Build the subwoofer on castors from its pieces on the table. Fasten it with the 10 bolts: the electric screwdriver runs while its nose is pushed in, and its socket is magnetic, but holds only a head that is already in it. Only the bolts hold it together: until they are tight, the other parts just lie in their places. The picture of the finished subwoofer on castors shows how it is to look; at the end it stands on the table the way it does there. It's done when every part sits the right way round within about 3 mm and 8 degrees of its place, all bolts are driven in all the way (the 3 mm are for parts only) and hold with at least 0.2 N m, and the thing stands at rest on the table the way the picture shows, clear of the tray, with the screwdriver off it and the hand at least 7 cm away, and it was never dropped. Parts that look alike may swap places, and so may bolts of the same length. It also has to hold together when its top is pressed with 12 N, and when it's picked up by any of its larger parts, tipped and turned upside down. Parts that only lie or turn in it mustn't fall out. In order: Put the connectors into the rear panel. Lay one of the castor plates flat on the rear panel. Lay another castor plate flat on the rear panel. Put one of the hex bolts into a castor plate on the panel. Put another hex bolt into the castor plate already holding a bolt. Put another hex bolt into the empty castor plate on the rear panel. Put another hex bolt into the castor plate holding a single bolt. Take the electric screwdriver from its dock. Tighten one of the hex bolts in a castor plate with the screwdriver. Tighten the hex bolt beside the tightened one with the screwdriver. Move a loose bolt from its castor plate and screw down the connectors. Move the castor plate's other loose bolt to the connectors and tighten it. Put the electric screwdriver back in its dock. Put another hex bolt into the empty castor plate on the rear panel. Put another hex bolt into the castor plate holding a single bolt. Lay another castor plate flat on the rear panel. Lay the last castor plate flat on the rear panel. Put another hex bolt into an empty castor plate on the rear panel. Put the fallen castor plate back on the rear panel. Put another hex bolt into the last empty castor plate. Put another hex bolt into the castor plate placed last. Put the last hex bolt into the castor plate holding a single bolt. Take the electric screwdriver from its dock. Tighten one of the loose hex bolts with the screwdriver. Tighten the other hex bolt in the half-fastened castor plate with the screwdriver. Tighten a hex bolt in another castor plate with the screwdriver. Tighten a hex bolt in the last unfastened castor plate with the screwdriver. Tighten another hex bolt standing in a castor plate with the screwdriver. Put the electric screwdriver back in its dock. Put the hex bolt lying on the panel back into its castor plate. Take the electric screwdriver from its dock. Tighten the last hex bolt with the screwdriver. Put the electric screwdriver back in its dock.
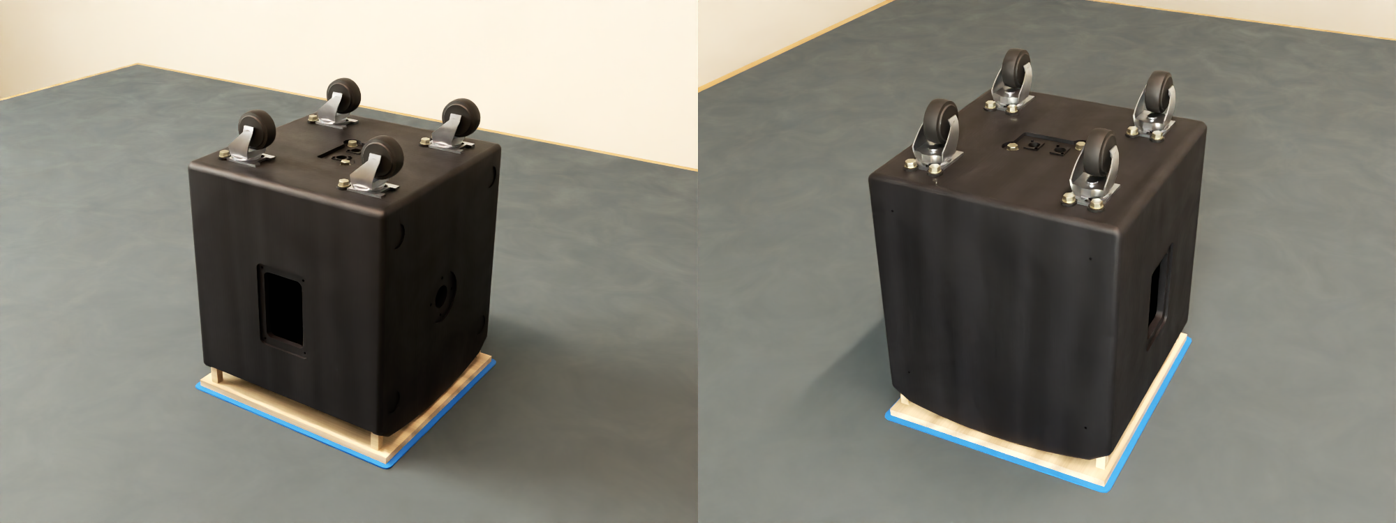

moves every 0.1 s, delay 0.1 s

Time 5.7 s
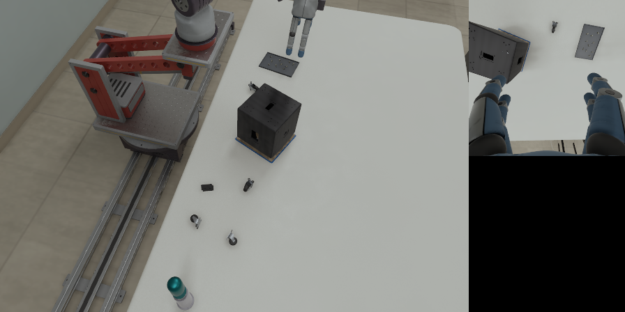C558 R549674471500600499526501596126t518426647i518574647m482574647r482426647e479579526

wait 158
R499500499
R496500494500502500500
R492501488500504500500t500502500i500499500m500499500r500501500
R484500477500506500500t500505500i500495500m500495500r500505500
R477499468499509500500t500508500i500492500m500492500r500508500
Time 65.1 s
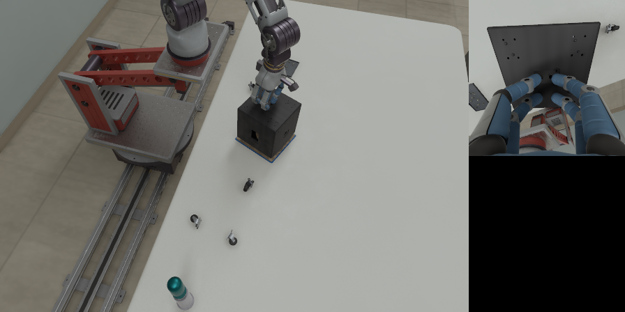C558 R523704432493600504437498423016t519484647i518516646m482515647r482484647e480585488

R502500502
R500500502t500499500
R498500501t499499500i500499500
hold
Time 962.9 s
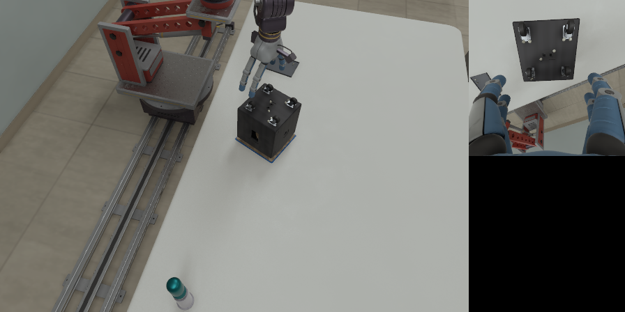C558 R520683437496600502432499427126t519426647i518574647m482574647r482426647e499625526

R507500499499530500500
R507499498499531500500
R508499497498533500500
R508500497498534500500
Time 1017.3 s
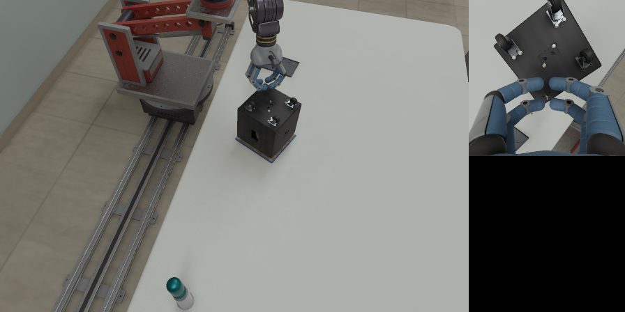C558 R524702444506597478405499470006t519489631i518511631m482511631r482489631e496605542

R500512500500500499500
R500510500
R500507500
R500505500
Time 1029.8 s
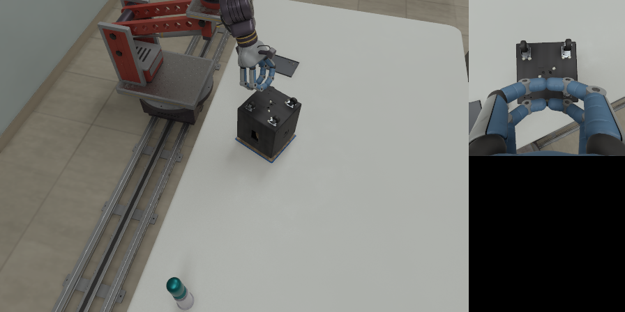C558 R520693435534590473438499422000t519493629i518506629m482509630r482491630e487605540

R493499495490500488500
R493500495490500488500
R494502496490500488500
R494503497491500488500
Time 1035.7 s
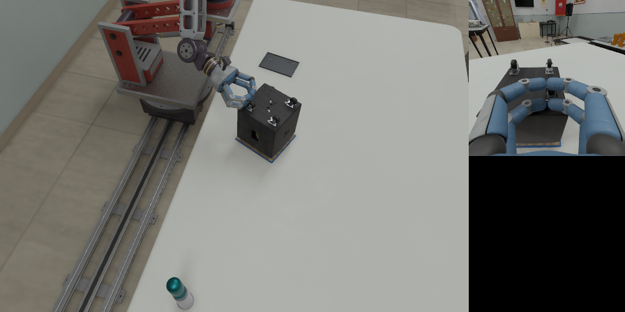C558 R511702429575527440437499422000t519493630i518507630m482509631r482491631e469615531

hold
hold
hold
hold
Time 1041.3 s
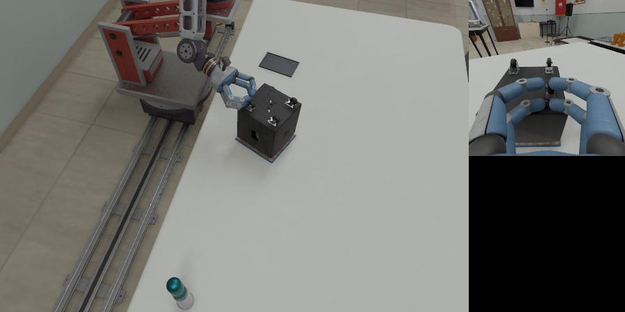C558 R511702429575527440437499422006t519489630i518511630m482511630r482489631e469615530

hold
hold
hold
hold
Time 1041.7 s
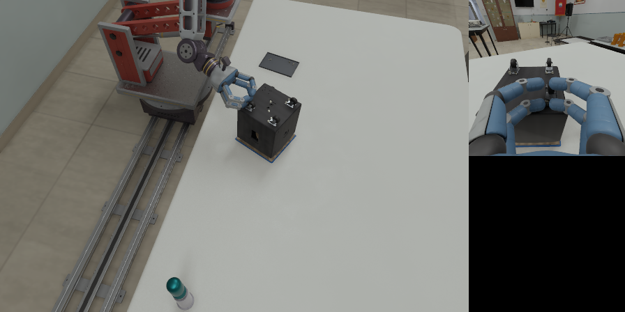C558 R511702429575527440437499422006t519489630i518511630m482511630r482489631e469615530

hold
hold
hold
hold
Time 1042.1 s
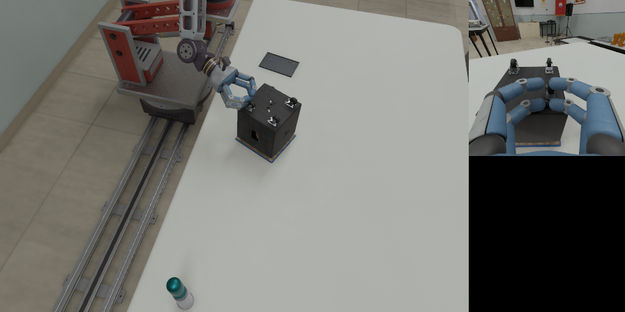C558 R511702429575527440437499422006t519489630i518511630m482511630r482489631e469615530

hold
hold
hold
hold
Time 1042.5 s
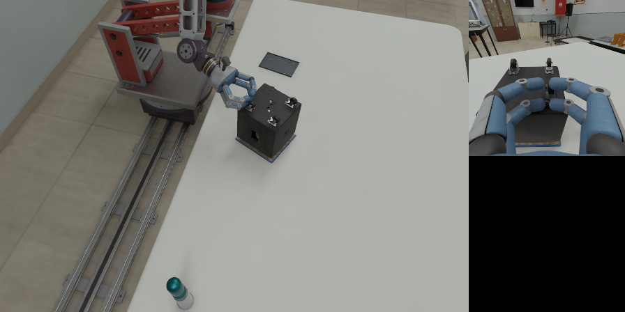C558 R511702429575527440437499422006t519489630i518511630m482511630r482489631e469615530

hold
hold
hold
hold
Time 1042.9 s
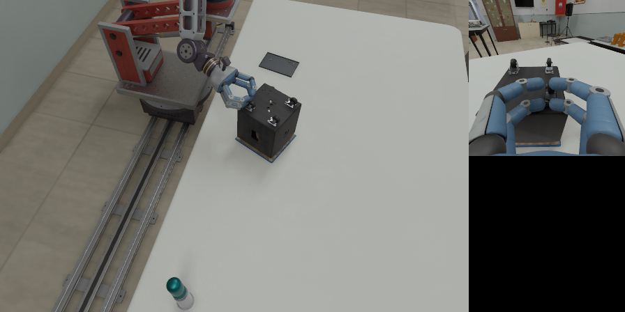C558 R511702429575527440437499422006t519489630i518511630m482511630r482489631e469615530

hold
hold
hold
hold
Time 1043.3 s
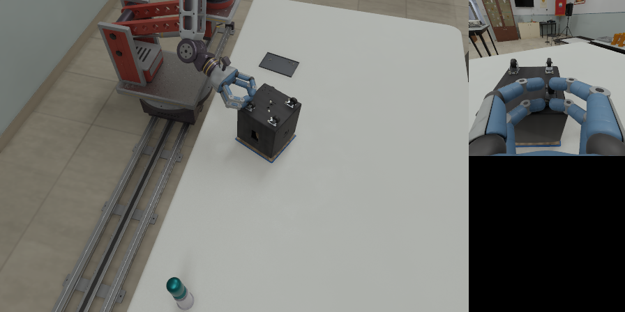C558 R511702429575527440437499422006t519489630i518511630m482511630r482489631e469615530

hold
hold
hold
hold
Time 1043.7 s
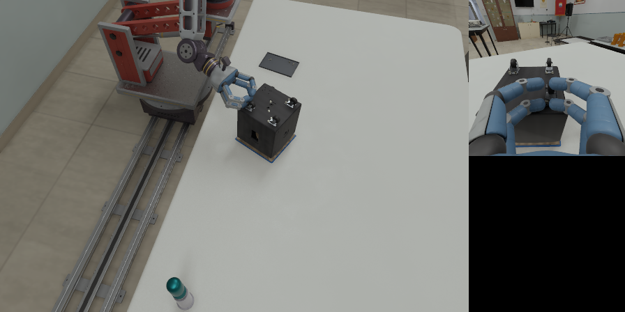C558 R511702429575527440437499422006t519489630i518511630m482511630r482489631e469615530

hold
hold
hold
hold
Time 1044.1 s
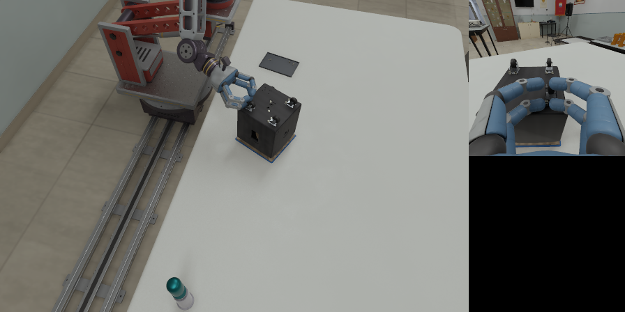C558 R511702429575527440437499422006t519489630i518511630m482511630r482489631e469615530

hold
hold
hold
hold
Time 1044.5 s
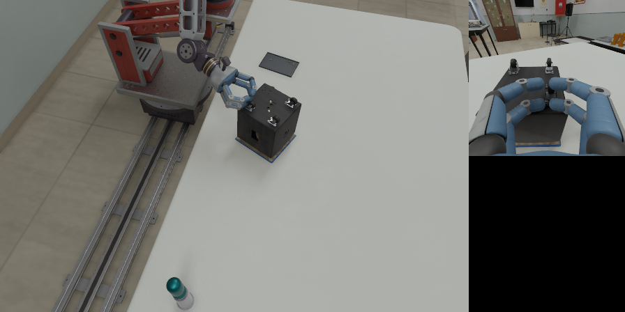C558 R511702429575527440437499422006t519489630i518511630m482511630r482489631e469615530

hold
hold
hold
hold
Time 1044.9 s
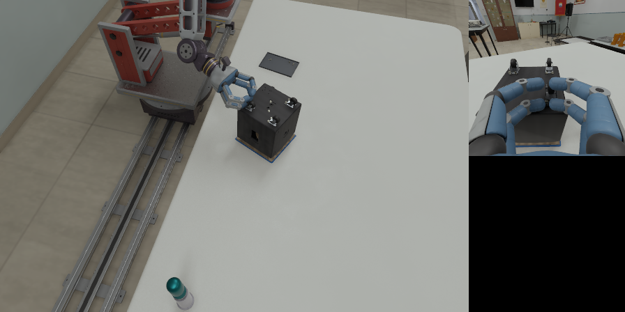C558 R511702429575527440437499422006t519489630i518511630m482511630r482489631e469615530

hold
hold
hold
hold
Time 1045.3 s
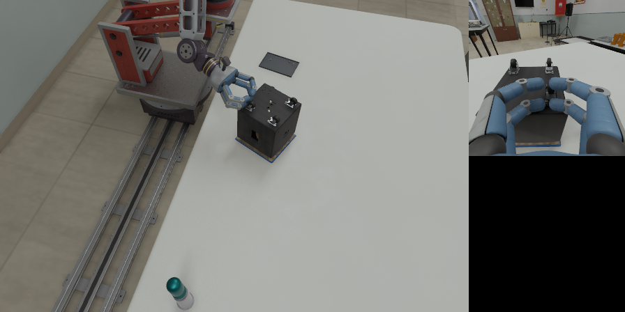C558 R511702429575527440437499422006t519489630i518511630m482511630r482489631e469615530

hold
hold
hold
hold
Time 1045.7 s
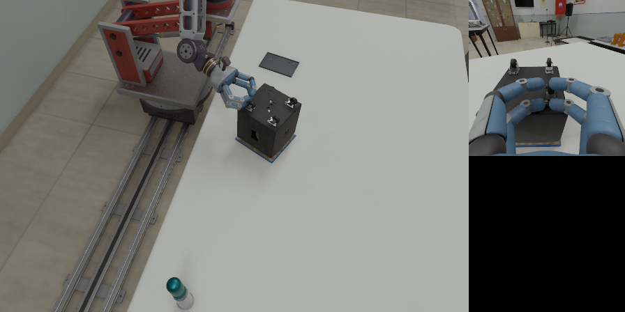C558 R511702429575527440437499422006t519489630i518511630m482511630r482489631e469615530

R500496500
R500491501
R500488501
R500488500
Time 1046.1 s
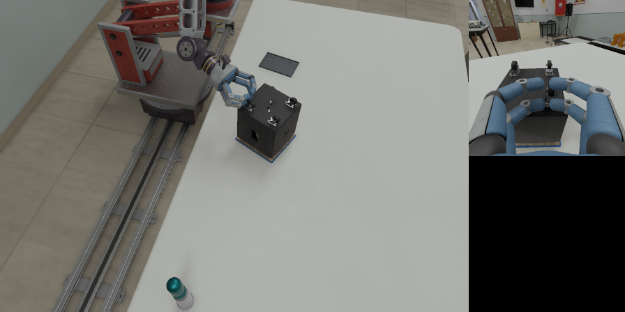C558 R511700429575527440437499422006t519489630i518511630m482511630r482489631e469614531

R500492499
R500496500
hold
hold
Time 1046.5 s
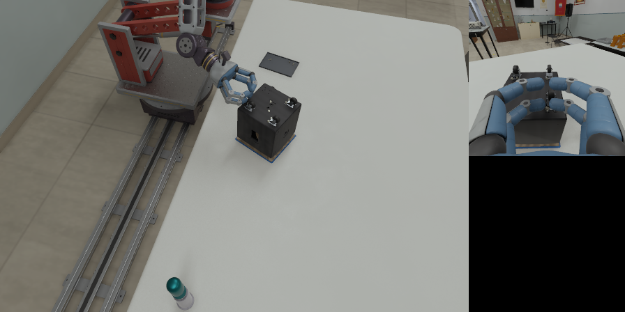C558 R511697429575527440437499422006t519489630i518511630m482511630r482489631e469612533

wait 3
Rt500497503i500502503m500502503r500497503
Rt500485512i500515512m500515512r500484512
Rt500464517i500538518m500538518r500461518
Rt500448514i500552514m500552514r500448514
Rt500456505i500547504m500548504r500453504
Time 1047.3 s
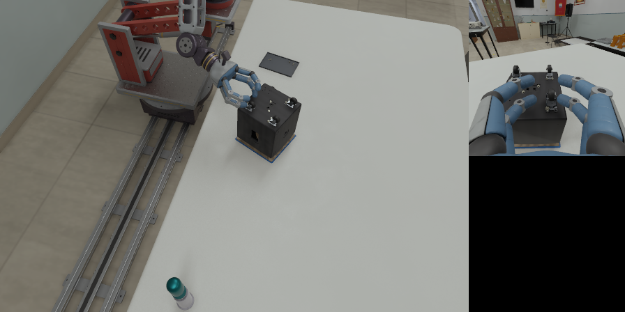C558 R511697429575527440437499422053t519465646i518534646m482534646r482465646e469612533

Ri500529498r500471498
Rt500487497i500514497m500514497r500486497
hold
hold
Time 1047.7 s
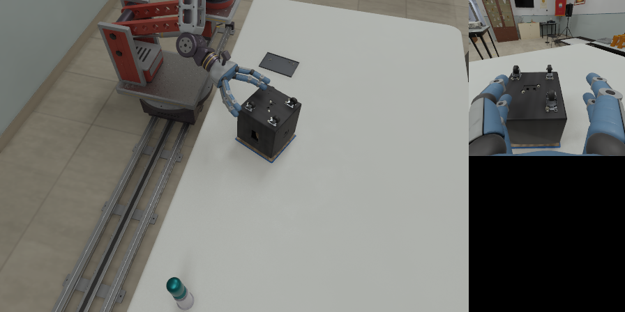C558 R511697429575527440437499422126t519428647i518573647m482573647r482427647e469612533

hold
hold
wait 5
R501499501500499500500
R503495505500497502500
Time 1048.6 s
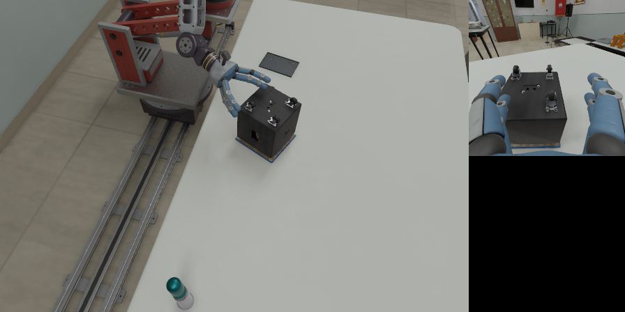C558 R511697429575527440438499422126t519426646i518574647m482574646r482426647e469612533

R506490510500495506500t500504500i500497500m500497500r500502500
R509484517500491510500t500507500i500494500m500494500r500506500
R512481523500487514500t500510500i500491500m500491500r500509500
R515480530499484517500t500511500i500490500m500490500r500510500
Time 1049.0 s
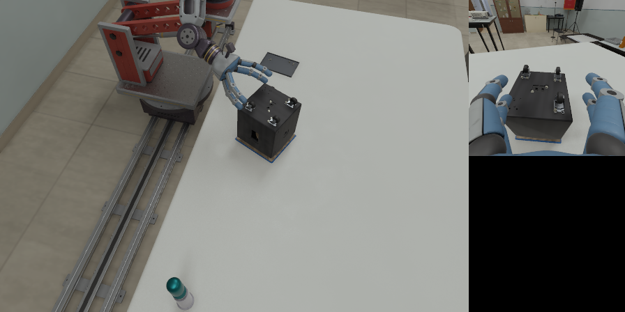C558 R514692435577535447446493416122t519431646i518569647m482569647r482430647e470608537

R518484536499481520500t500509500i500490500m500489500r500511500
R520494539500480521500t500507500i500489500m500489500r500511500
R521504540500480521500t500505500i500489500m500489500r500511500
R521510540500481520500t500505500i500489500m500489500r500511500
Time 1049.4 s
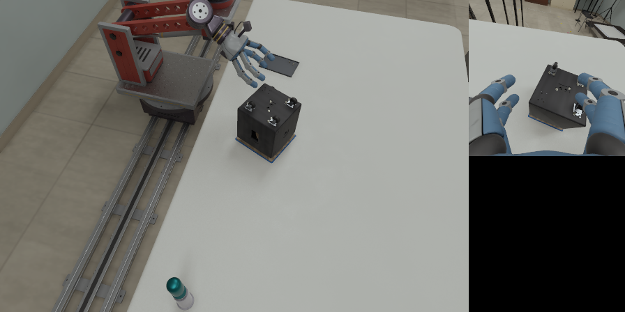C558 R521688450576556467474480406098t519443647i518557647m482556647r482444647e474599547

R520512540500482520500t500506500i500489500m500488500r500511500
R520518540500482520500t500507500i500489500m500488500r500511500
R520524539500481521500t500508500i500490500m500490500r500510500
R519528534500481521500t500508500i500495500m500495500r500505500
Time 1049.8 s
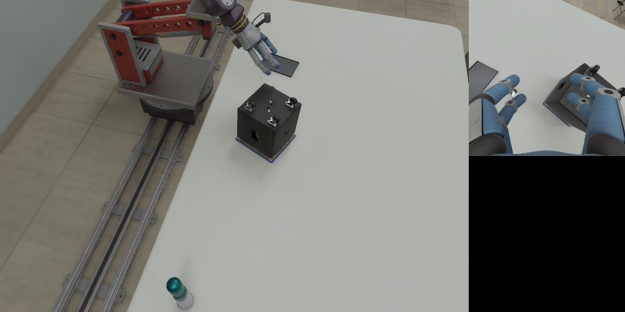C558 R529695468563576484506475403078t519450647i518544647m482543647r482456647e481594554

R517532530500481520500t500508500i500496500m500497500r500504500
R515541526500481520500t500504500i500499500m500499500r500501500
R513549524499480521500t500505499i500487498m500487498r500513498
R513551523499480522500t500514498i500475495m500475495r500525495
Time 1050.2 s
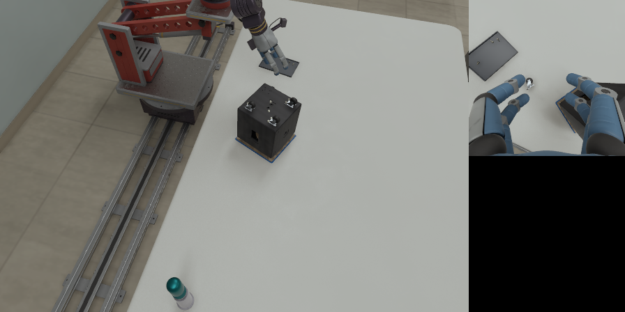C558 R535711480540591498538481410065t519458647i518539647m482539647r482461647e490595554

R511548521500481522500t500521496i500468491m500468491r500532491
R509542518500483519500t500500501i500509501m500509501r500491501
R505533514499486515500m500520504
R504524511499490511500i500523505
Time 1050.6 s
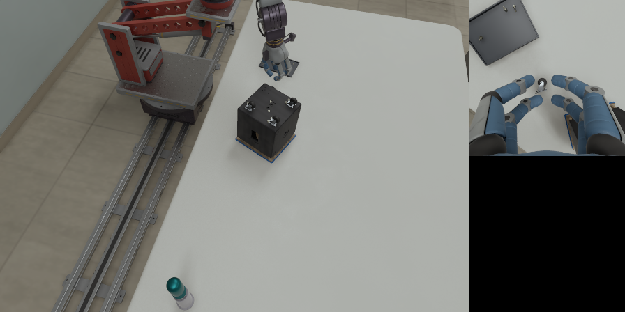C558 R538730489513599504564494424035t519470645i518521644m482521644r482479644e502601549

R503517507500494507500
R502509504
R500502501500499501500t500499500
hold
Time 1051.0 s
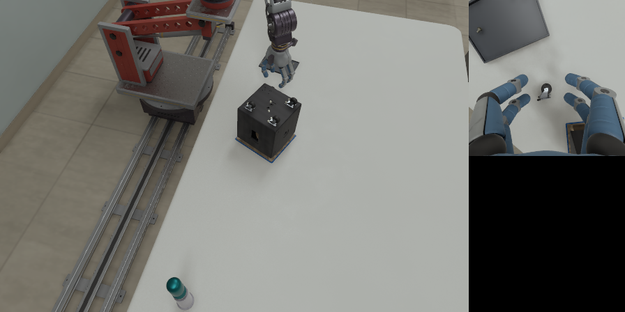C558 R539736491504600504570500429059t519463647i518537647m482538647r482462646e508605547

hold
hold
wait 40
R499506500500496500500t500504500i500496500m500496500r500504500
R497516499500488500500t500507500i500493500m500493500r500507500
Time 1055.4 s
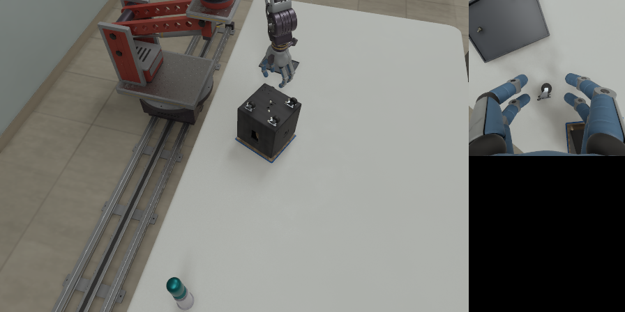C558 R539736491504600504571500429060t519462647i518538647m482538647r482462646e508605547

R496522499500486500500t500510500i500490500m500490500r500510500
R497521500500490500500
R499515500t500507498i500490498m500490498r500510498
R499510500t500516495i500478493m500477493r500522493
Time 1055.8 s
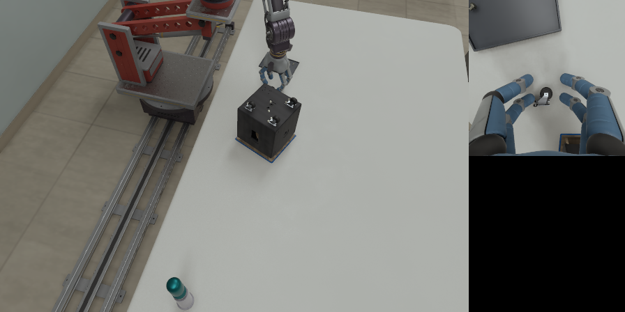C558 R538744491503600504581500442041t519472647i518528647m482529647r482471646e509609543

R499505500499500500500t500524491i500467486m500467486r500532487
Rt500522492i500470487m500470487r500529488
Rt500490505i500514506m500510505r500490505
Rm500512505r500488505
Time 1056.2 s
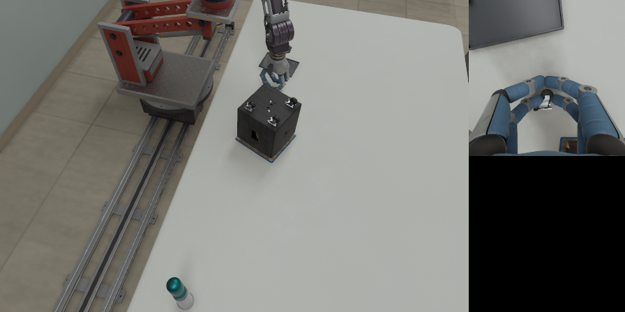C558 R537746491503600503581499442000t519491640i518502637m482514642r482485642e510610542

Rt500486505m500515505r500486505
Rm500509502r500492502
Rm500501500r500499500
Ri500501500m500497499r500502499
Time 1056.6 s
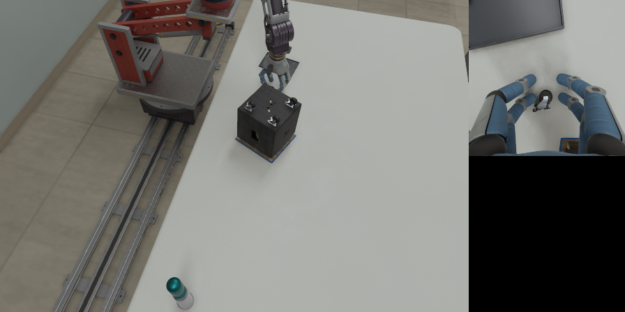C558 R537746491503600503581500442032t519476646i518524647m482527647r482473647e510610542

Rr500503499
R500501501r500502500
R501501501
R501501501
hold
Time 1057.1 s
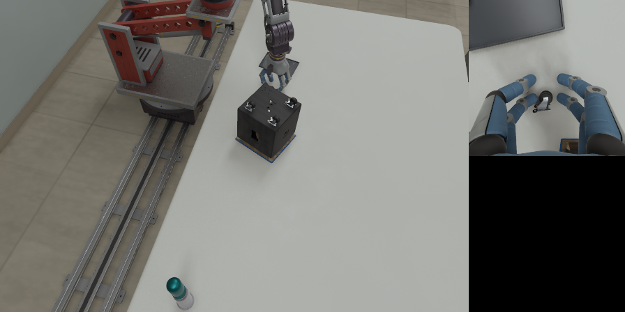C558 R538747491503600503581500442032t519476646i518524647m482524647r482476647e510610542

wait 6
Rt500502500i500497500m500498500r500503500
Rt500505500i500495500m500495500r500505500
Ri500495500r500505500
Rt500504500i500495500m500495500r500505500
Rt500504500i500495500m500495500r500506500
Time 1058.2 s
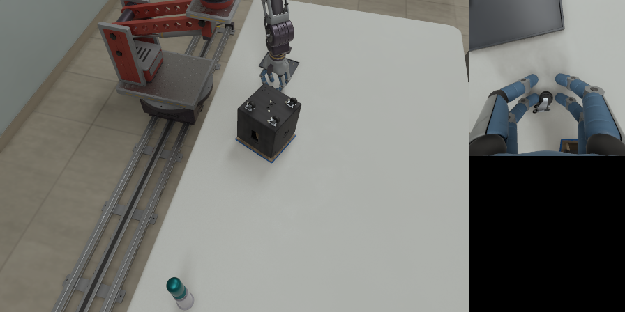C558 R538747491503600503581500442025t519480646i518521647m482521647r482479647e510610542

Rt500504500i500495500m500495500r500506500
Rt500504500i500495500m500500499r500500499
Rt500504500i500495500m500501500r500500499
Rt500504500i500495500
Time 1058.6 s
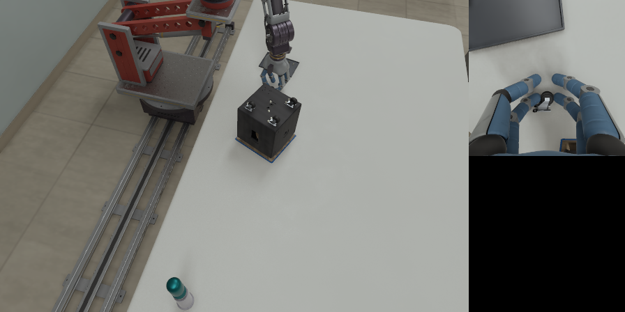C558 R538747491503600503581500442015t519485646i518515647m482519647r482481648e510610542

Rt500504500i500495500
Rt500504500i500495500m500499500
Rt500504500i500495500
Rt500504500i500494500
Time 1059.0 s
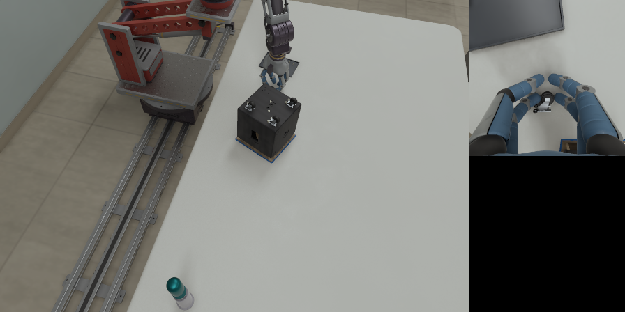C558 R538747491503600503581500442004t519489646i518510647m482520647r482481647e510610542

Rt500504500
Rt500501500i500498499m500498499r500502499
Rt500503498i500495497m500494498r500506498
Rt500502498
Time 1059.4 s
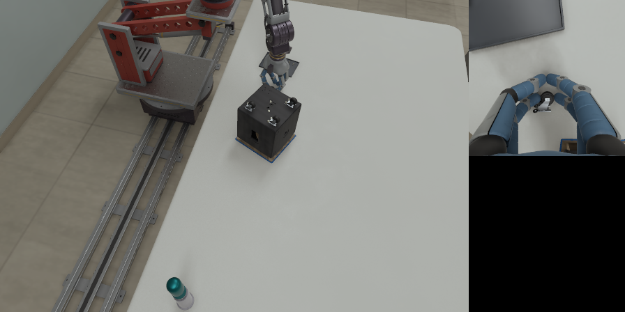C558 R538747491503600503581500442000t519492647i518506647m482520647r482481647e510610542

Rt500503498i500494497m500493498r500506498
Rt500503499r500506499
Ri500495498
hold
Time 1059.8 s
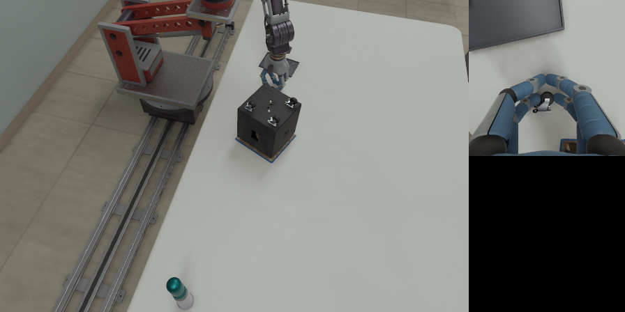C558 R538747491503600503581500442000t519492646i518505646m482518646r482482646e510610542

hold
Rr500506498
hold
hold
hold
